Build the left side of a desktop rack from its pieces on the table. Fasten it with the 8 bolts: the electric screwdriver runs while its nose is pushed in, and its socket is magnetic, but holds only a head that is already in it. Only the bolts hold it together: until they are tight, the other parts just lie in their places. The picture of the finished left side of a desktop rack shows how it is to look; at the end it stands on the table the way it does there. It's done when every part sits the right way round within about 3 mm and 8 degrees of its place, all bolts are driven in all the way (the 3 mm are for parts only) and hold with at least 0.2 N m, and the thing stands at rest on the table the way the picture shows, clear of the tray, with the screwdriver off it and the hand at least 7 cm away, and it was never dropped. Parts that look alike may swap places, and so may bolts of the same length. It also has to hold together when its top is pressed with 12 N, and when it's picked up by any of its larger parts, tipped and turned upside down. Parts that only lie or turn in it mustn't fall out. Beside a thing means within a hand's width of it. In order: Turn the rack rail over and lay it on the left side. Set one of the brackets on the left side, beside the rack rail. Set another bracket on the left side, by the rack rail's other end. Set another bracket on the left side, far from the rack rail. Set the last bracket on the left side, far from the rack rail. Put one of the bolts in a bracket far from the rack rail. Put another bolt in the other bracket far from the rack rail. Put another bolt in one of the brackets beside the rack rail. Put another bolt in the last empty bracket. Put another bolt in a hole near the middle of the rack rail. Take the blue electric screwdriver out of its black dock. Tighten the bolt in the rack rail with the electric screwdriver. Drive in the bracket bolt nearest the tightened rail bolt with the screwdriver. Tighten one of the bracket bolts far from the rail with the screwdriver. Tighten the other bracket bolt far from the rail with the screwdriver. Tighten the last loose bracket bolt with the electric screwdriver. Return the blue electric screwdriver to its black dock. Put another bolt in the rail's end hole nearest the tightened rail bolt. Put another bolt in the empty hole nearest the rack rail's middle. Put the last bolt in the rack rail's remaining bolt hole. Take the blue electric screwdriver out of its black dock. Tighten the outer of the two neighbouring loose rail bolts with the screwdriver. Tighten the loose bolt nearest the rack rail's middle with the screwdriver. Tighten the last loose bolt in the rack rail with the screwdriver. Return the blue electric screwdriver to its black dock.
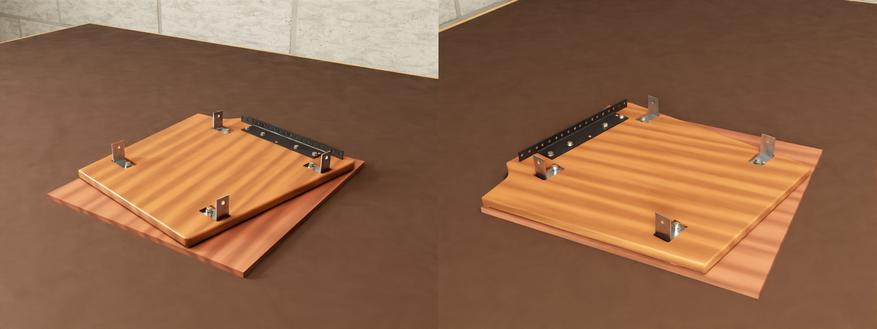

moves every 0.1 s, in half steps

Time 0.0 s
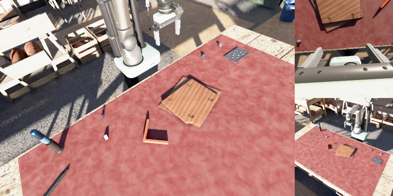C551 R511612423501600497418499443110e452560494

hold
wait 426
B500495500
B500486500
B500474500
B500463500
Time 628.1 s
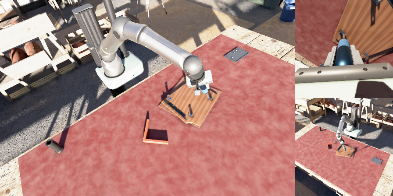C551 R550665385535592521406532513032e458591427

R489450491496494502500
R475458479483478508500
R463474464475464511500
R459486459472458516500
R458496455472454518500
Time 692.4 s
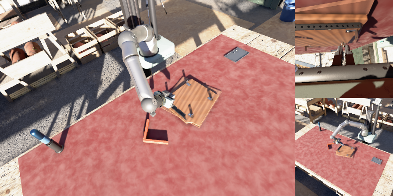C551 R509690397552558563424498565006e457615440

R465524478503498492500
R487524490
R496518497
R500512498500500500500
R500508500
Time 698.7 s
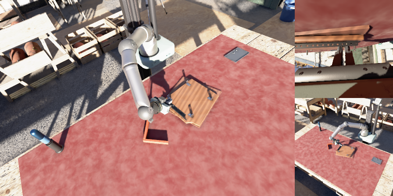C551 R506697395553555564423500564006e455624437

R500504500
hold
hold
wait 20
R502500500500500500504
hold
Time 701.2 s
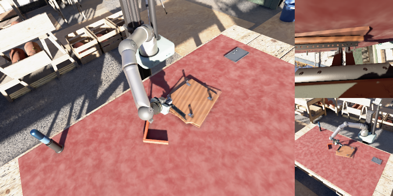C551 R506697395553555564423500564010e456625437

hold
hold
hold
hold
hold
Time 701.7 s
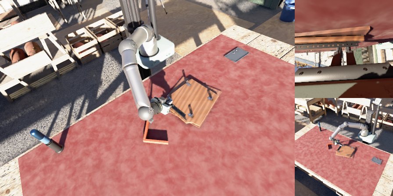C551 R506697395553555564423500564010e456625437

hold
hold
hold
hold
hold
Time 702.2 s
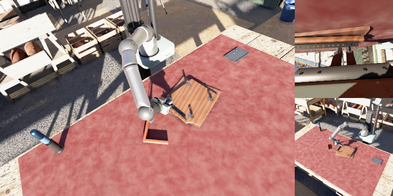C551 R506697395553555564423500564010e456625437

hold
hold
hold
hold
hold
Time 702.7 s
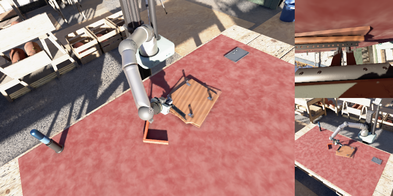C551 R506697395553555564423500564010e456625437

hold
hold
hold
hold
hold
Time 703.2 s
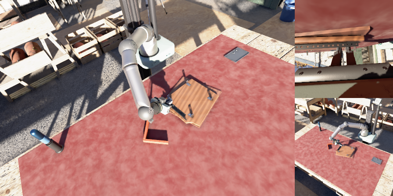C551 R506697395553555564423500564010e456625437

hold
hold
hold
hold
hold
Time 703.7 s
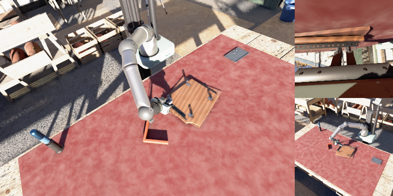C551 R506697395553555564423500564010e456625437

hold
hold
hold
hold
hold
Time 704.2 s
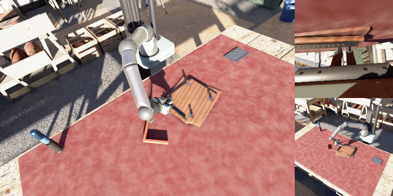C551 R506697395553555564423500564010e456625437

hold
hold
hold
hold
hold
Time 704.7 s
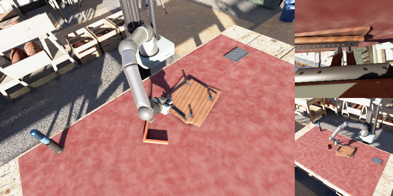C551 R506697395553555564423500564010e456625437

hold
hold
hold
hold
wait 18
R500494500
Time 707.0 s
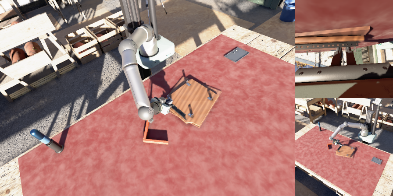C551 R506697395553555564423500564010e456625437

R500478502
R507464507493494495500
R523464519480484486500
R538476531469476478500
R547488536462470472500
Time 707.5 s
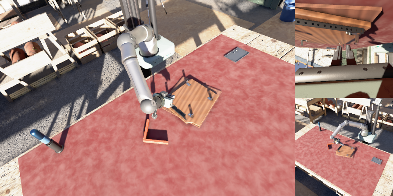C551 R511690399552559562417516554010e455616440

R551498536462466472500e494470517
R553500538462464472500
R549500536462464472500
R549500538463464474500
R549500538463462474500
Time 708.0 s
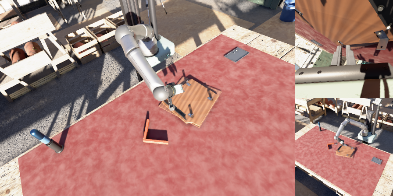C551 R526689409548567556415551512010e455608444

R549496538463460474500
R549496538465460476500
R547498538465460476500e501490506
R547502536467458476500
R549502536467458478500
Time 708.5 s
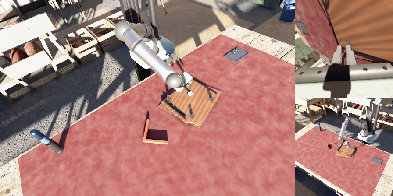C551 R540688420544575550434565461010e456604446

R553500540467456478500
R549498540467454480500
R549496538469454480500
R551496538469454480500
R551500538469454482500
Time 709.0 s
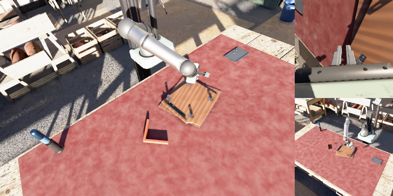C551 R555688431539581544474555421010e461602447

R551502540471452481500e523504493
R549502540474452483500
R549500540474452483500
R551498540472450483500
R547500538474450485500
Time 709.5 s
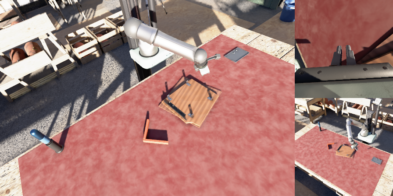C551 R569687443533586538523532408010e469602445

R547500538476450487500
R549502538476448487500
R551500538476448487500
R551498538476448489500e548510494
R549498538478446489500
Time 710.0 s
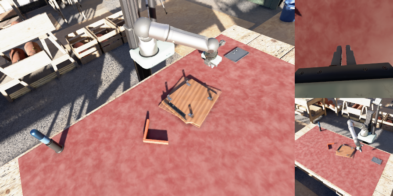C551 R582687455526591533568507427010e482604444

R549500538481446490500
R549500540479446491500
R552502542479444491500
R549502540481444492500
R549502538483446494500
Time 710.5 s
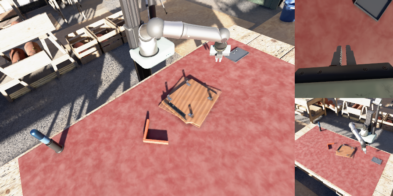C551 R595688466518595527596490473010e498607445

R549502538483444496500
R553500540485444496500
R553498540485444496500e566524516
R551500538486444498500
R551500536488444498500
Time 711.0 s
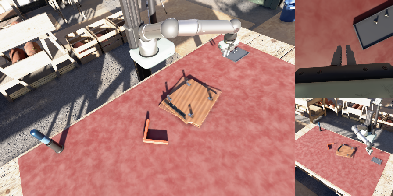C551 R608688477508598520595487528010e517612450

R551498538488442500500
R551498538488442500500
R551498540490442501500
R549500538492442501500e565528538
R553500540492442503500
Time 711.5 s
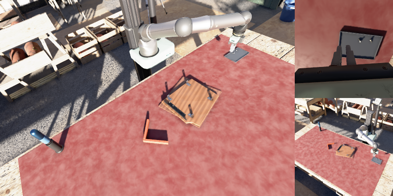C551 R621688487498599512565492576010e535618459

R551504540492444503500
R549512540492444503500
R538524531495454505500
R525542519496472502500e533536522
R509550509498486500500
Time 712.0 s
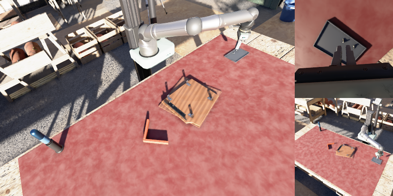C551 R632693495491600504526498597010e550627471

R502540502
R500524500
R500514498
R500508500
hold
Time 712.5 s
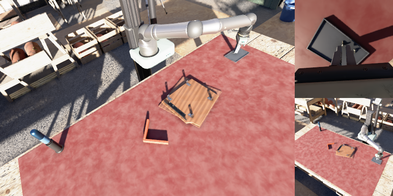C551 R632700495491600504524499597010e551630471

hold
hold
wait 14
R500504498
R502512498500502500500
R500514498
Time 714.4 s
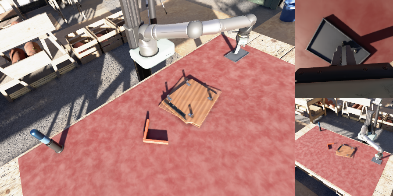C551 R632702495491600504525499597010e551631471

R500512498
hold
R500504502
R500502502500500500497
hold
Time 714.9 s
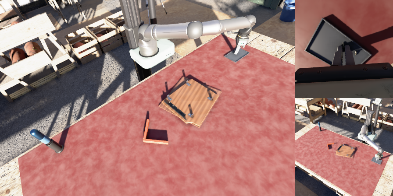C551 R632703495491600504525499597006e551631471

hold
hold
R500502500500500500497
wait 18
R500492500
R500476500
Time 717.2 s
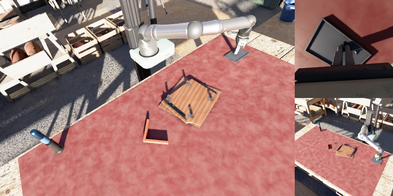C551 R632702495491600504525499597006e551631471

R493452495500504502500
R484432488499508504500
R470436470495518507500e476466489
R453460449493530511500
R442484439492536513500
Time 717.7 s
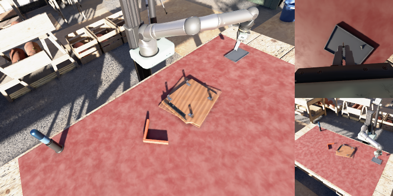C551 R626688488487599502538503592006e546623468

R438496439490538513500
R438500437488538514500
R437502435486538514500e464484472
R437500435485538512500
R437500435485538512500
